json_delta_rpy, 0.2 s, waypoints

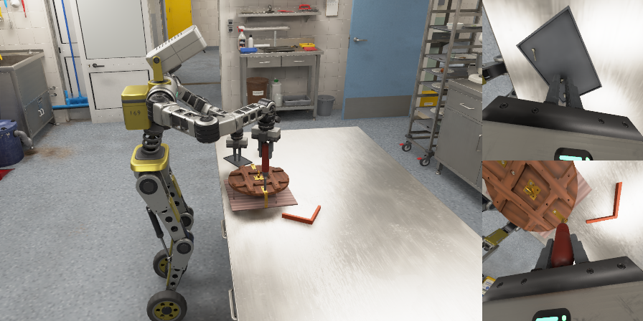R 474 -293 252, 0 0 -100, 87 -50 0, 31. L 400 182 24, 0 0 -100, 97 -24 0, 12. Base. Camera 214 -1779 926, 10 90 -42, 99 -11 -1

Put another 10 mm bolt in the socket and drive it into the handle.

{"right": {"position": {"x": 0.1, "y": -0.1, "z": 0.3}, "rotation": {"roll": 0.0, "pitch": -0.1, "yaw": 0.0}, "grip": 0.00}, "left": {"position": {"x": -1.5, "y": -8.1, "z": 8.0}, "rotation": {"roll": -0.1, "pitch": -0.1, "yaw": 0.0}, "grip": 0.08}}
